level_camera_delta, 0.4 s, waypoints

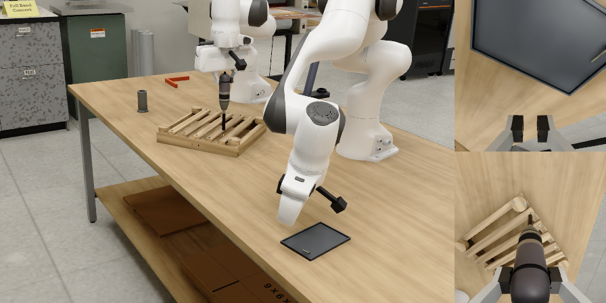R 2 400 1556, 1 100 -1, -86 0 -52, 35. L 178 589 1054, -10 97 23, -42 17 -89, 14. Camera 658, 1 38 92, 100 -3 0

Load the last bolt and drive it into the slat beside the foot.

R500499500500500500465 L517519427471550494500
